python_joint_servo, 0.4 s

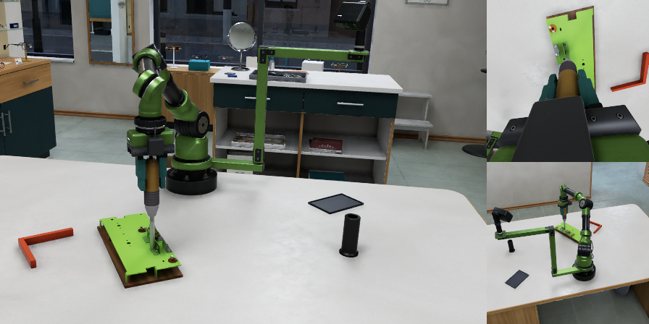R joints 23 43 47 66 -61 99 -43, 512 19 198, 0 0 -100, 53 -85 0, 35. Camera 1586 345 612, -95 -10 -31, -12 99 4
arm.servo_j([0.409, 0.745, 0.826, 1.158, -1.059, 1.734, -0.757])
arm.gripper.move(0.035)

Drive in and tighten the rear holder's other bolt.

arm.servo_j([0.403, 0.739, 0.822, 1.141, -1.062, 1.757, -0.773])
arm.gripper.move(0.000)
